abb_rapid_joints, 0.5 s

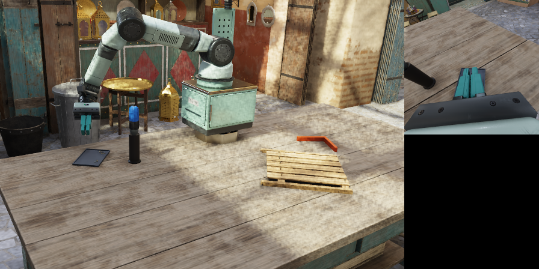R joints 99 68 -23 91 92 80 25, -44 -575 106, 79 -36 -50, -42 -91 0, 6. Camera 1391 -1048 645, -77 54 -35, 56 83 4
MoveAbsJ [99.1,68.5,-23.4,90.7,92.3,80.0,25.2], vmax, fine, tool0;
g_MoveTo 6.1;

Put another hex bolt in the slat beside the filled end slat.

MoveAbsJ [95.3,52.8,-28.0,96.9,84.9,82.9,33.7], vmax, fine, tool0;
g_MoveTo 0.0;
